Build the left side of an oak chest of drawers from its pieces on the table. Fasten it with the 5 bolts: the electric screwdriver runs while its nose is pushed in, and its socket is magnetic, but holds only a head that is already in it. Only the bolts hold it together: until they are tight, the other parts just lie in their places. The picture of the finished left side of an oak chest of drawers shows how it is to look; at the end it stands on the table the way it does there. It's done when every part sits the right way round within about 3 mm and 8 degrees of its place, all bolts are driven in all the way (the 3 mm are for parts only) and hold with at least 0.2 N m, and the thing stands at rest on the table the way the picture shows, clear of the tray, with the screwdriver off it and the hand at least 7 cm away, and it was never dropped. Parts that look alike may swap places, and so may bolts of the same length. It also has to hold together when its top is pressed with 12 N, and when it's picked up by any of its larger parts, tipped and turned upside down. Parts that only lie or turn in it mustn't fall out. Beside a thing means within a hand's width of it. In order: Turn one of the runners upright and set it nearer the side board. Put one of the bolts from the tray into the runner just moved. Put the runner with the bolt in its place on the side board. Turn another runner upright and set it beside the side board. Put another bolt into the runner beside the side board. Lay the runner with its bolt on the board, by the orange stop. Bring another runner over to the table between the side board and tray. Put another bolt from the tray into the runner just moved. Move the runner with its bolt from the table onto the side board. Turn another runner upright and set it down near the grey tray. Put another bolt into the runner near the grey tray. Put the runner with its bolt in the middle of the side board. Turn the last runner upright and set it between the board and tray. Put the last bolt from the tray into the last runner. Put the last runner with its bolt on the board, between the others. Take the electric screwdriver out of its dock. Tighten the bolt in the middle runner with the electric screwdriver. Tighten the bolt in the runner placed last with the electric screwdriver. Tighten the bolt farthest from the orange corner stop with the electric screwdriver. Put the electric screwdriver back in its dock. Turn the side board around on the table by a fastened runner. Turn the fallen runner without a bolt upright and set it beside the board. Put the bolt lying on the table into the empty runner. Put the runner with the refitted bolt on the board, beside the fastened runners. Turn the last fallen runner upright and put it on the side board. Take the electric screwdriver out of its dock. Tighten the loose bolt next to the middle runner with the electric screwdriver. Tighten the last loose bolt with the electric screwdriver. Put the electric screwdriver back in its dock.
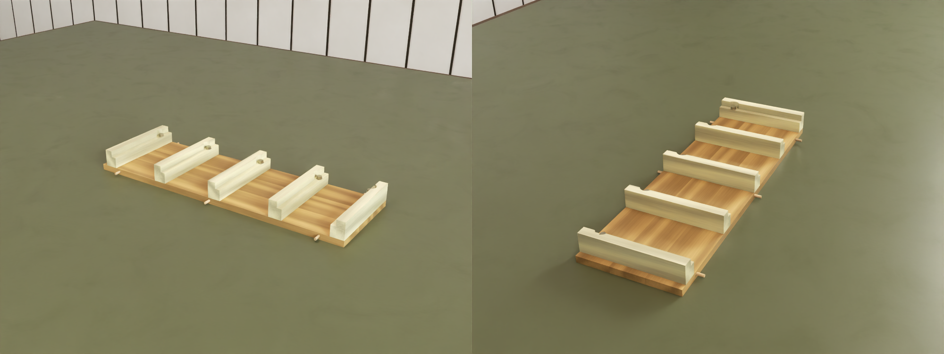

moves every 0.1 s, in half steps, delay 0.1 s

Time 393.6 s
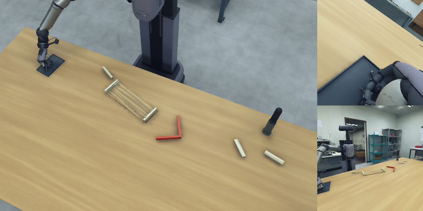C557 R327887573525596485455498411000t514532590i516543591m506537559r491534553e374799631

R507464498504496505500
R514454491507488510500
R528448483513476520500
R542448477518464529500
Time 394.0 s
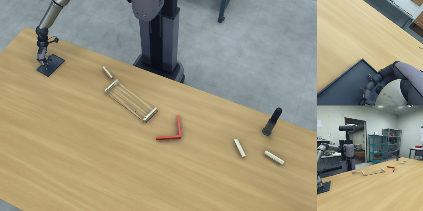C557 R328882572523597488458498409000t514532590i516543592m506537559r491534553e376793630

R558452469520456537500
R572460464520452543500
R579466461518450546500
R581470458514448548500
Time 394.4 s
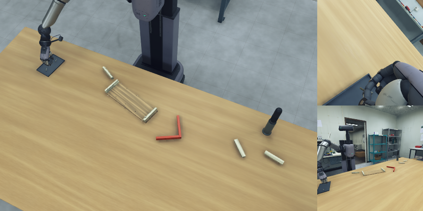C557 R336875567503600502481502402000t514532590i516543592m506537559r491534553e383781625

R584472458510448550500
R584476461507448550500
R586480462504448551500
R586484462500448550500
